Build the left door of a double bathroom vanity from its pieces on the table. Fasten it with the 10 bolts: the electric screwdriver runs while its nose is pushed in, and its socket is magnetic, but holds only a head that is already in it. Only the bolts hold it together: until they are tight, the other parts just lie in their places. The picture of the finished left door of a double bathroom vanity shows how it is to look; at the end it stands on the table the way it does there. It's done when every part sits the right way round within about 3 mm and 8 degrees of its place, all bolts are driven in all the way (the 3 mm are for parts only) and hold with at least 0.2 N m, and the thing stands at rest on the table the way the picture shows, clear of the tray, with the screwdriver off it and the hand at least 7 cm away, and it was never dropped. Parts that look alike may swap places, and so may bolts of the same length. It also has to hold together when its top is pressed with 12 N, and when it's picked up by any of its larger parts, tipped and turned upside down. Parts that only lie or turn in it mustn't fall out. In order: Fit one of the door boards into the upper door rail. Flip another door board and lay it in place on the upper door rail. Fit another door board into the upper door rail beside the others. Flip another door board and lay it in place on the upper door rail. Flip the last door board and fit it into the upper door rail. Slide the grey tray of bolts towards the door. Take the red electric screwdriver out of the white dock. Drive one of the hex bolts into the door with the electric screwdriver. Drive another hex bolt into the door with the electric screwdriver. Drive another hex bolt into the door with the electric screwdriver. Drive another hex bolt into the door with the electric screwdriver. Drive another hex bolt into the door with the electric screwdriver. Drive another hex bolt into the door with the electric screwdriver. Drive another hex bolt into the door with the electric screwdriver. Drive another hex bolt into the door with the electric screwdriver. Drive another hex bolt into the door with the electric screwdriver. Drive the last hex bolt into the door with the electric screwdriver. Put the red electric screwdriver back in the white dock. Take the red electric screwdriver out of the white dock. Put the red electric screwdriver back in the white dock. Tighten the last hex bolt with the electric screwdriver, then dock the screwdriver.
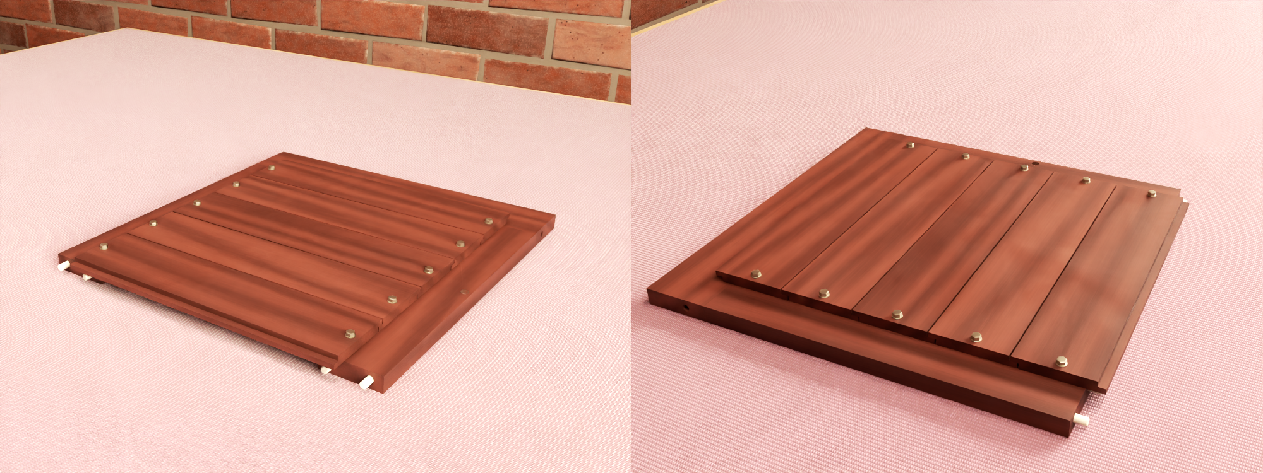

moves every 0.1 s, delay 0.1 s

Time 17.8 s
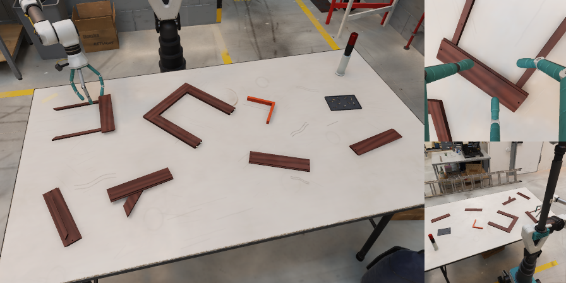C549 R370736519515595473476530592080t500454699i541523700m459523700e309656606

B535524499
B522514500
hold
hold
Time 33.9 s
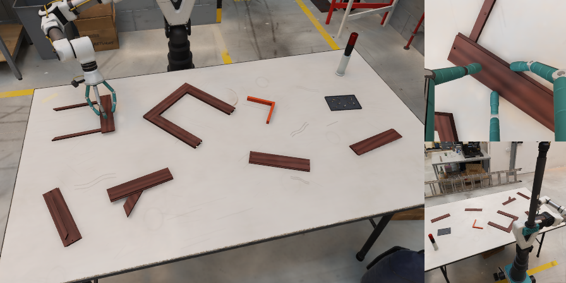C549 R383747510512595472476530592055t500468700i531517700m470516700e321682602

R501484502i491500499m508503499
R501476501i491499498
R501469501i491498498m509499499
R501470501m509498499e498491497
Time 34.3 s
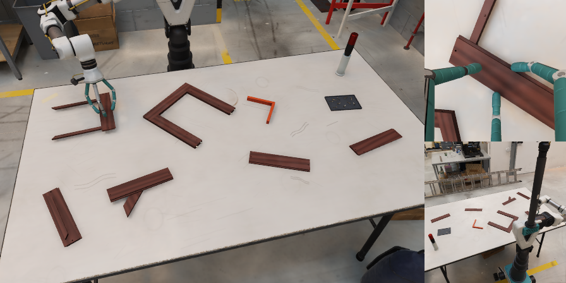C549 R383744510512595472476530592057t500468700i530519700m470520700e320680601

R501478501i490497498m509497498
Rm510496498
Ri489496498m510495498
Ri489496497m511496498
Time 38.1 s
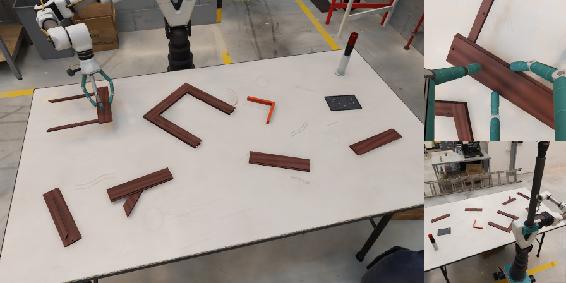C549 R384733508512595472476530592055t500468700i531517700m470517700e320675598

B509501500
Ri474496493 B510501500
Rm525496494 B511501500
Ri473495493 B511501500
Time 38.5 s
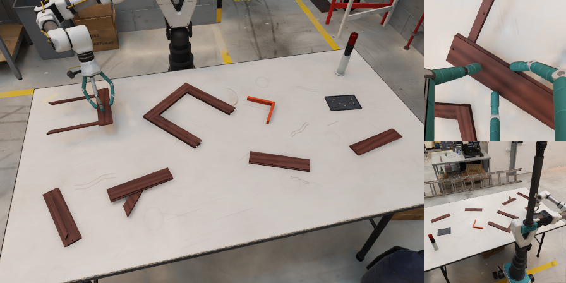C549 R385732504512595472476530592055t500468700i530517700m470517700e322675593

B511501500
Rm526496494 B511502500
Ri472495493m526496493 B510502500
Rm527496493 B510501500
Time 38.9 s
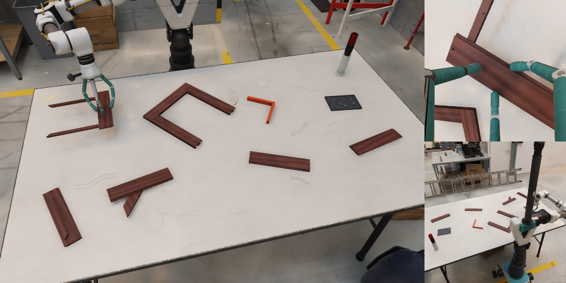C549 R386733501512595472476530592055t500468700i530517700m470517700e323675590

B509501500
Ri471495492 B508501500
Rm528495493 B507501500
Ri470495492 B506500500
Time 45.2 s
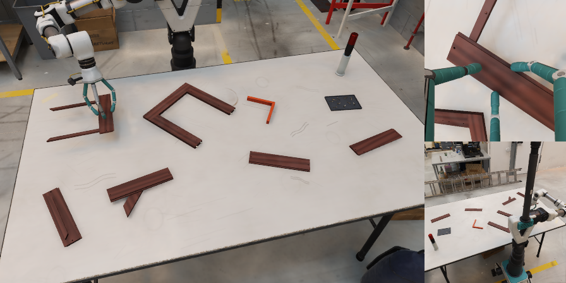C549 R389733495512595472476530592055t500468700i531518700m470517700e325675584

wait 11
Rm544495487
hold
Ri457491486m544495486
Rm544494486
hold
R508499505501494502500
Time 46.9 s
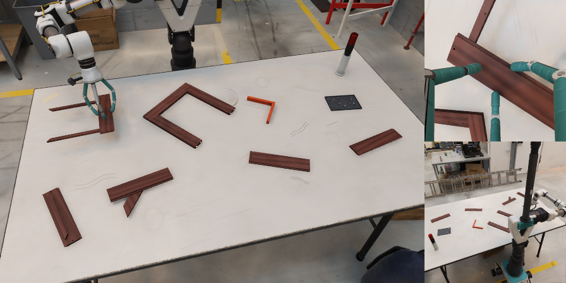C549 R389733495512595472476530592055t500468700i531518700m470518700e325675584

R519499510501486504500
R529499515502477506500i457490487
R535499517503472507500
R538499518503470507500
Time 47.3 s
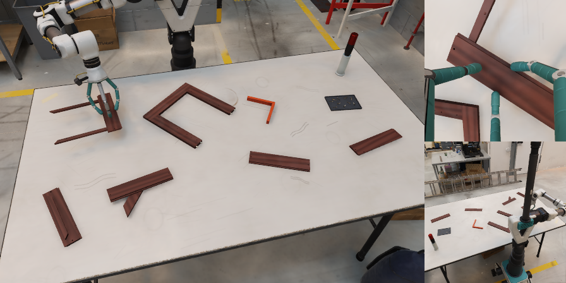C549 R394733498512596476460527588055t500468700i531518700m470518700e326674581

R539500518504469506500
R539500519504468506500
R538500520504468505500i456493487m543492487
R539500520503468504500
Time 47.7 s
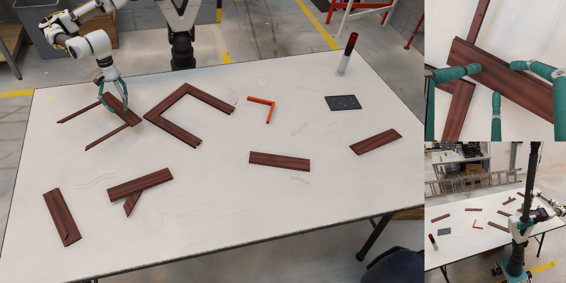C549 R408734505512598486428519567055t500468700i531515700m471520700e333684570

R539500519503468504500i456494486m542490486
R539500519504468503500i456495486m542490486e521511474
R539500519504468503500m542489486e520505473
R538500520504468502500e518498474
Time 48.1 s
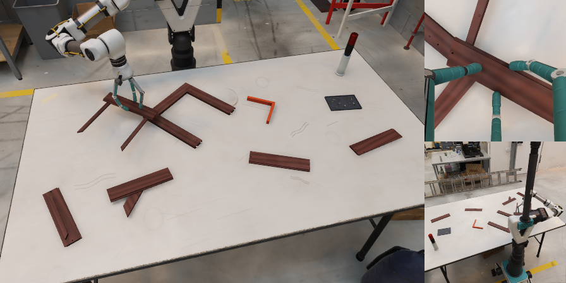C549 R418734510512599493410514542055t500468700i531515700m470520700e339689564

R538500520504468501500i456496486e518499474
R538500520504468500500e519497475
R538500520504468499500i455496486m542488487e520498475
R538500520504468499500m541488487e520496475
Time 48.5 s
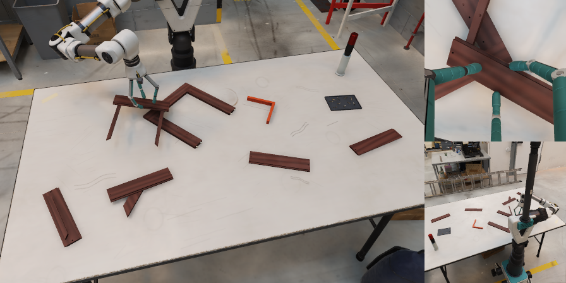C549 R430735517512599502401512508055t500468700i531515700m470519700e346689554

R538500520504468498500i455497486e522496475
R538500520504468497500e522494475
R539500520504468496500
R538501520504468496500i458491486e525498478
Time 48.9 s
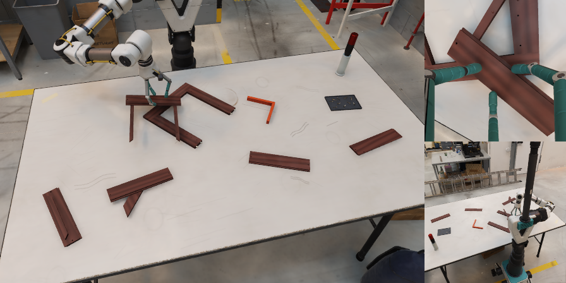C549 R442735523512599511405515473055t500468700i527523700m468512700e353688545

R538501519504469495500i459489486e526497479
R538501519504469495500i461481487m541504488
R538501520504469494500i480482492m512508497
R534506517503473494500i521503507m474513510
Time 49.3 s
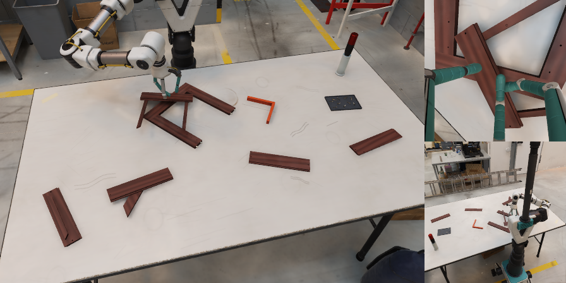C549 R454736529512597519421521443028t500468700i491517690m509505687e362687537

R527513514503478495500i530506509m467515512
R517514509502486497500i527504507m471511509
R509510506i517496503m486500502
R504504503500497499500i509494501
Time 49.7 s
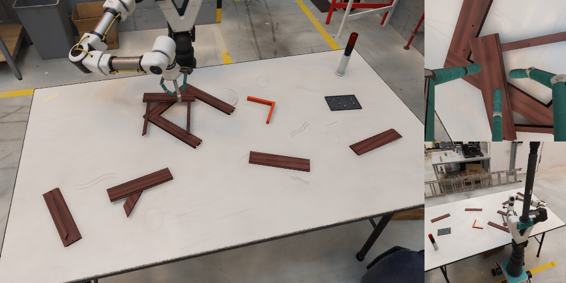C549 R463740533511596525438527426050t500468700i523521699m474517700e371691534

R501501502m498499500
hold
hold
hold
hold
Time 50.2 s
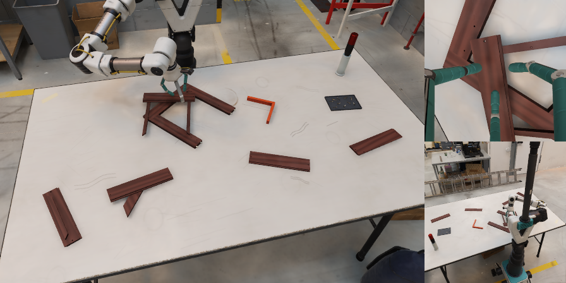C549 R463740534512596525439527426052t500468700i528516699m472516699e371691534

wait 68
Re495489498
Re492477494
Re489467491
Re490463491
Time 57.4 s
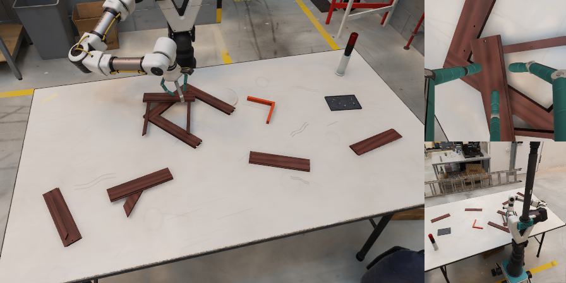C549 R463740534512596525439527426052t500468700i528516699m472516699e370686532

Re491463491
Re492463492
Re493464493
hold
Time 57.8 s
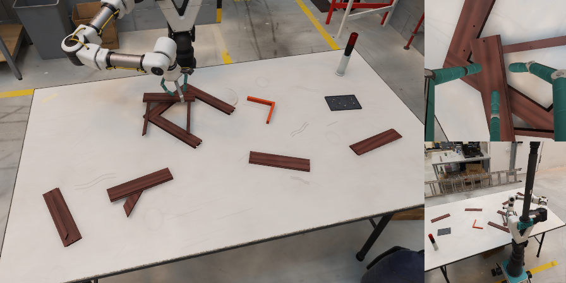C549 R463740534512596525439527426052t500468700i528516699m472516699e368674529

hold
hold
hold
hold
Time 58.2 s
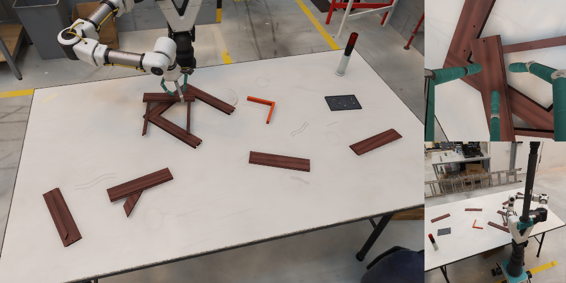C549 R463740534512596525439527426052t500468700i528516699m472516699e368671528

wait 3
R500499501500502500500t500497500i502501500m498501500
R497497503499512500500i503502500m497502500e488495506
R493496506498523500500i502501500m498501500
R489494508498533500500t500495500i505503500m495503500
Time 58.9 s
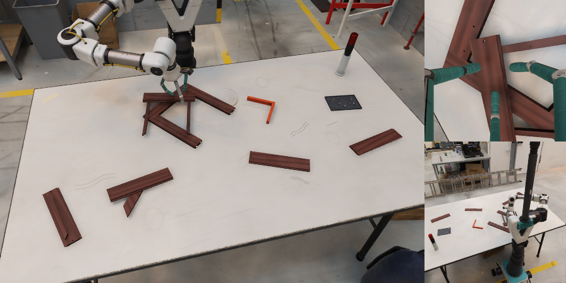C549 R462740534513596524434527430057t500465700i530517699m470517699e365670530

R486493509498538500500t500497500i502501500m498501500
R485493509499541499500t500493500i506504500m494504500
R485493510500542498500t500498500i502501500m498501500
R486494510501541497500t500493500i506504500m494504500
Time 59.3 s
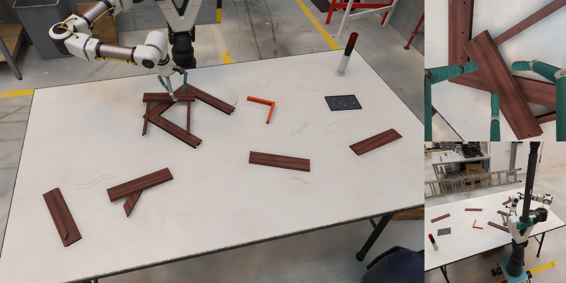C549 R459739536521597516414526457065t500461700i533519699m466519699e357668535

R488494509501537496500i505503500m495503500
R492495506501526497500
R496497504
hold
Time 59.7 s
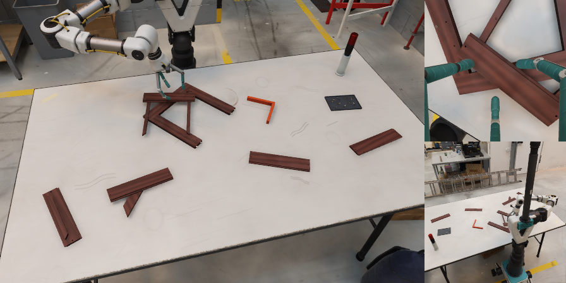C549 R456737538529596506404529495079t500454700i540523699m460523699e348667543

hold
hold
hold
hold
hold
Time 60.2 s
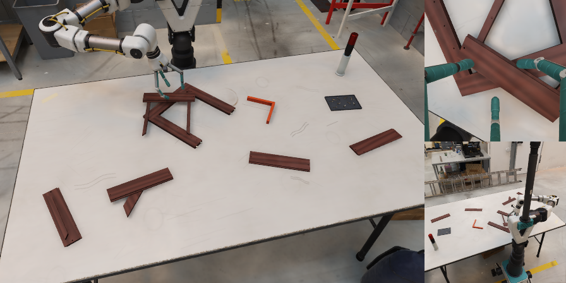C549 R455737538530595505404530500079t500454700i540523699m460523699e347667544

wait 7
R500504501
R500510501
R500515501
R500516502
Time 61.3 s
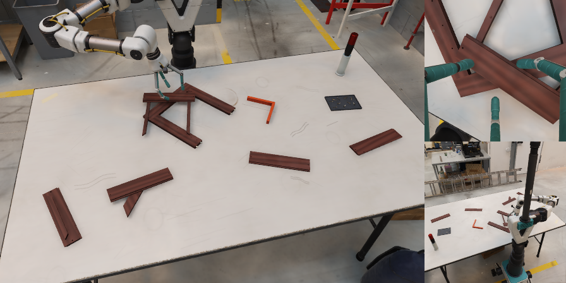C549 R455739538530595505404530500079t500454700i540523699m460523699e347667544

R500514502
R500512502
R500508501
hold
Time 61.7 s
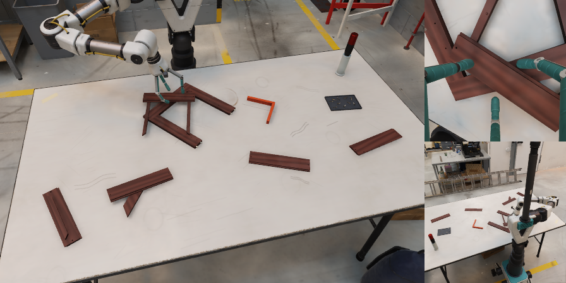C549 R455743538530595505404530500079t500454700i540523699m460523699e346669545

hold
hold
R501499502t500505500i496498500m504498500
Rt500510500i491495500m509495500
Rt500512500i490494500m510494500
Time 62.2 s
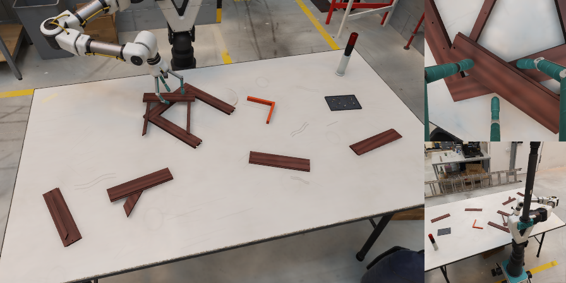C549 R455744538530595505404530500078t500455700i539523699m461523699e346670545

Rt500504499i495497499m505497499
R501499501t500511498i485491497m514492497
Ri487493497
Rt500509499i486493498m513494498
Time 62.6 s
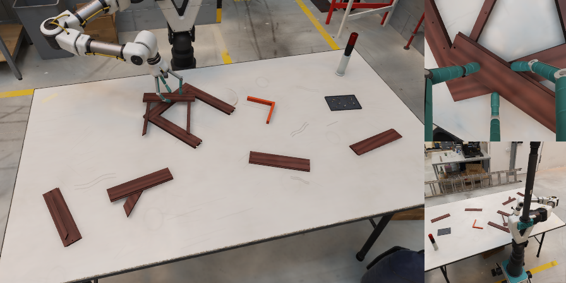C549 R455744538530595505404530500056t500467699i531517699m470516699e346670545

Rt500495502i498502501m502503501
Rt500493502i497503501m502504501
Ri496503500m503504501
Ri496503500m503503501
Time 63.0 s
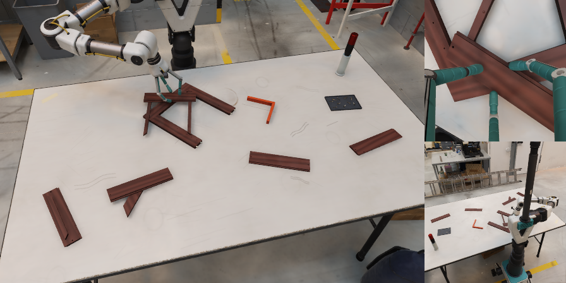C549 R455744538530595505405530500054t500468700i531515700m470515699e346670545

Rm504503501
Ri495502500m504504500
Ri495502499
Ri494501499m505504499
hold
Ri493501499
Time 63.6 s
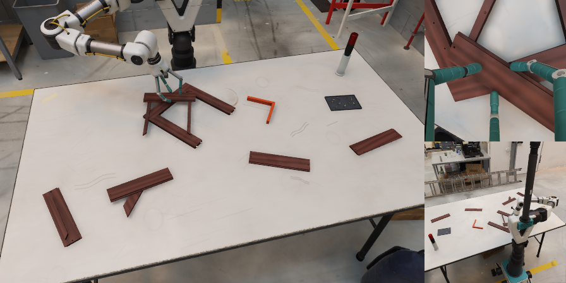C549 R455744538530595505405530500055t500468700i530517700m469516700e346670545

Rm506503500
hold
Ri492500499m507503500
R500499501i492500498m508503499e496495503
R500496501
R500491501i491499498
R500484501i490498498m509502499
R501477501m509499498
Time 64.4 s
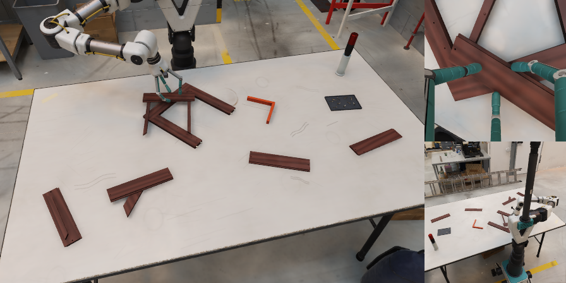C549 R455743538530595505404530500057t500468700i531519700m470520700e346669545

R501472501i489497498
R501475502m510497498
Ri488496498m510496498
hold
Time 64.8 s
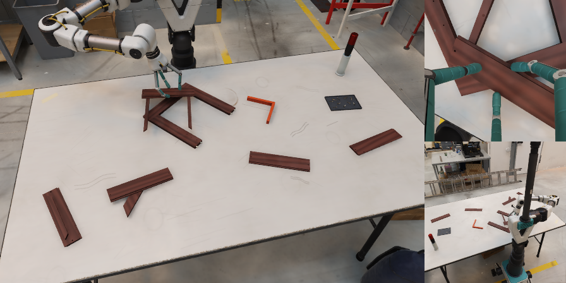C549 R455735538530595505404530500056t500468700i530518700m470520700e346665544

Ri488496498m511495498
Rm512495498
Ri488497498
Rm513496498
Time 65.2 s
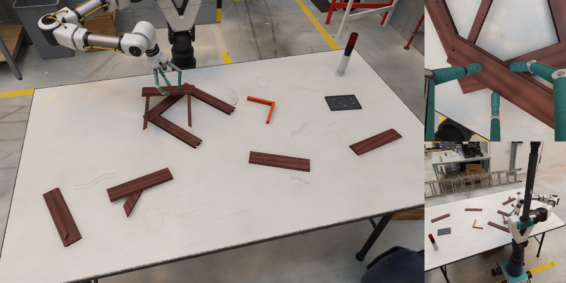C549 R455734538530595505405530500055t500468700i530517700m469518700e346665544

Ri487497497m514496497
hold
Rm514497497
Ri486497497m515497497
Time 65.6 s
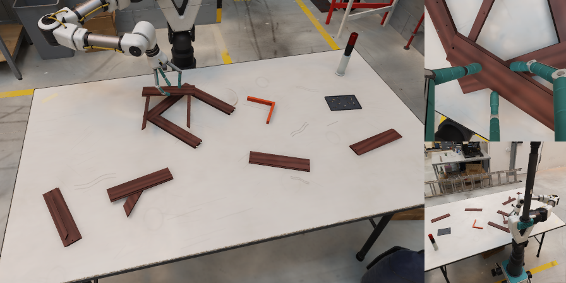C549 R455734538530595505405530500055t500468700i530517700m469516700e346665544

hold
Ri485497497m516498497
hold
hold
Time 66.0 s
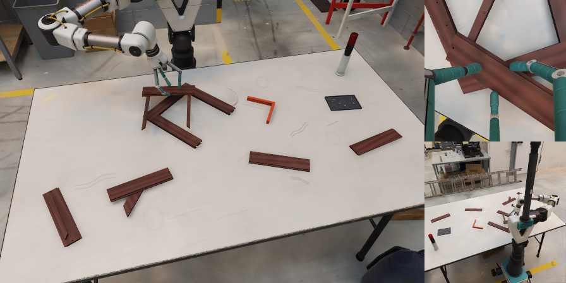C549 R455734538530595505405530500055t500468700i530517700m469516700e346665544

Ri484497496m517498496
hold
Rm518498496
Ri483496496
Ri482496496m518498496
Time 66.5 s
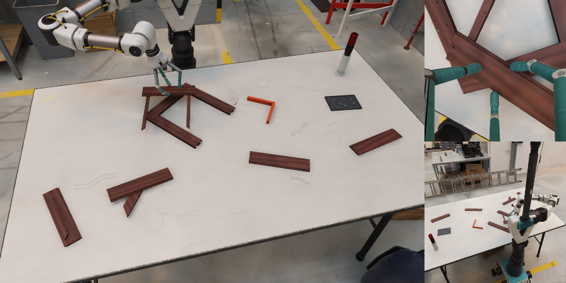C549 R455734538530595505405530500055t500468700i531517700m470516700e346665544

hold
Ri481496496
Rm519498496
Ri480496495
hold
Ri479496495m520498496
hold
Ri478495495
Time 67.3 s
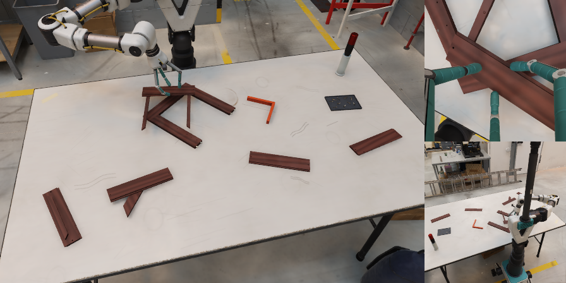C549 R455734538530595505405530500055t500468700i531517700m470516700e346665544

Rm521498496
hold
Ri477495495m522498495
Ri477495494m522497495
Ri476495494
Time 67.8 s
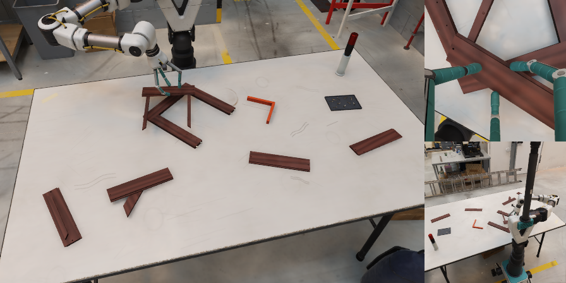C549 R455734538530595505405530500055t500468700i531517700m470517700e346665544

Rm523497495
hold
Ri475495494m524496494
hold
Ri474495494
R502499500499497500500m525496494
R505500498499489501500
R508501496499481502500i473495494
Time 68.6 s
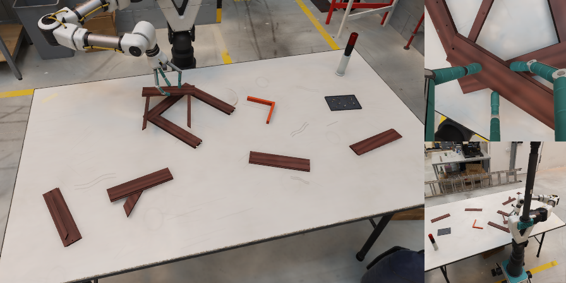C549 R455734538530595505405530499055t500468700i530517700m470517700e346665544

R511501495499476503500i473495493m526496493
R512501495499474503500i472494493
R512501495499473503500
R512501495499472502500m527495493
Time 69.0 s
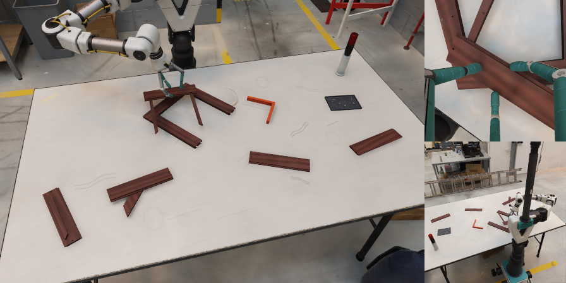C549 R457735537525596511407527477055t500468700i530517700m470517700e352667539

R511502495500472501500i471494493e521501483
R511502495500472501500
R511502494501472501500i470494492m528495493
R511503494501473500500
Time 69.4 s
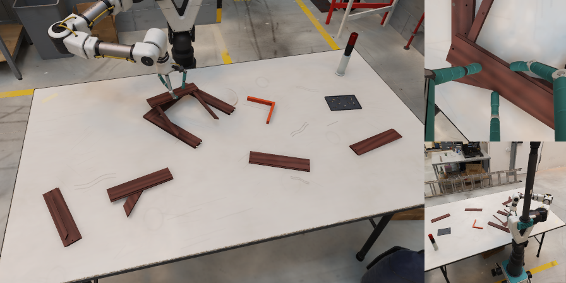C549 R460736535519596518418526450055t500468700i530516700m470517700e359668533

R510509496501477500500m529495492
R508512498501482499500i469494492
hold
R502504500500495500500m530495492
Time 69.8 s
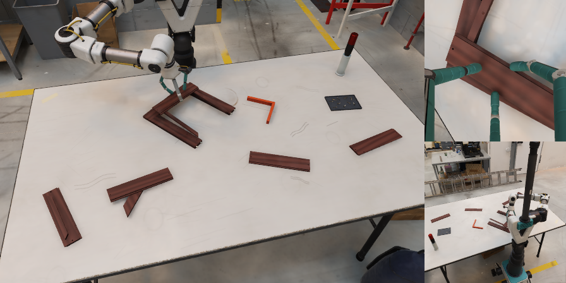C549 R463739533514596524434527430055t500468700i530516700m470517700e366669529

R501500501
R501499501i468494491m530494492
Rm531494491
Ri467494491
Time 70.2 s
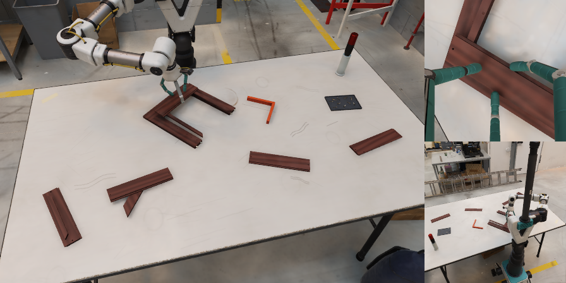C549 R463740533513596525437527427055t500468700i530517700m470517700e367670528

hold
Rm532494491
Ri466494491
hold
Ri466494490m533494490
Ri465494490
Rm534494490
hold
Ri464494490
Rm535493490
Ri463494490
Ri463493489m535493489
Rm536493489
